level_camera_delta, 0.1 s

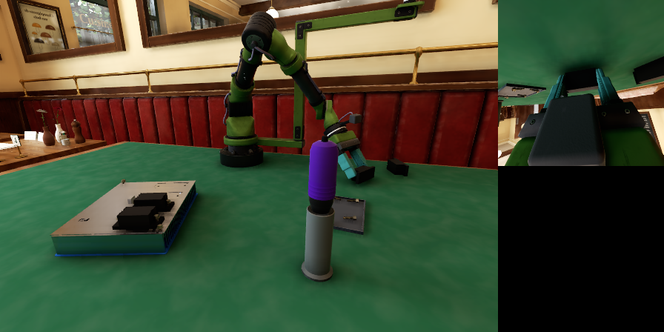R 315 255 691, 37 79 -50, 81 0 59, 57. Camera 283, -1 31 95, 100 4 0

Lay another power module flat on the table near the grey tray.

R506478496495496498490
